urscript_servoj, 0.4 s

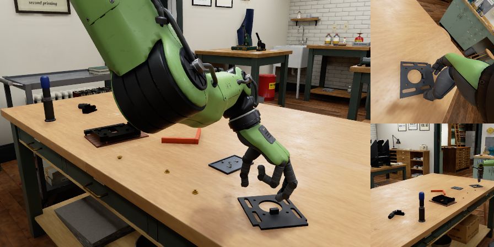R joints -5 29 90 -90 97, 357 -428 69, -1 13 -99, -11 -99 -13, 60, tips 15 9 124, 23 84 125, 6 84 125, -10 41 66. Torso joints 840. Base. Camera -249 -493 389, 89 35 -29, 36 -93 -1
servoj([-0.0791, 0.5084, 1.5708, -1.5759, 1.6915])
rq_move(96)
set_thumb([0.015, 0.009, 0.124])
set_index([0.023, 0.084, 0.125])
set_middle([0.006, 0.084, 0.125])
set_ring([-0.010, 0.041, 0.066])
set_torso([0.840])
set_base([0.000, 0.000, 0.0000])

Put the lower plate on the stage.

servoj([0.0246, 0.4898, 1.4315, -1.6921, 1.8938])
rq_move(95)
set_index([0.023, 0.085, 0.125])
set_middle([0.006, 0.085, 0.125])
set_base([0.000, 0.000, -0.0004])
